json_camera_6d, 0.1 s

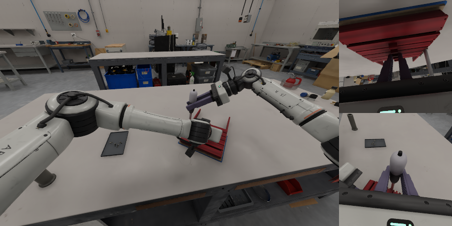R 96 -36 544, -81 36 46, 20 -57 80, 29. L 181 82 559, 39 12 91, -87 -28 41, 17. Base. Camera 449, 0 -82 -57
{"right": {"position": [0.096, -0.036, 0.544], "rotation": [-0.547, -0.742, -0.388, 0.204, -0.567, 0.798], "gripper": 0.029}, "left": {"position": [0.181, 0.082, 0.559], "rotation": [-0.308, 0.951, 0.009, -0.868, -0.285, 0.406], "gripper": 0.017}, "base": [0.000, 0.000, 0.000]}

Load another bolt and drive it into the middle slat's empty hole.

{"right": {"position": [0.096, -0.031, 0.548], "rotation": [-0.551, -0.742, -0.383, 0.206, -0.565, 0.799], "gripper": 0.020}, "left": {"position": [0.183, 0.082, 0.559], "rotation": [-0.310, 0.951, 0.012, -0.865, -0.287, 0.410], "gripper": 0.000}, "base": [0.000, 0.000, 0.000]}
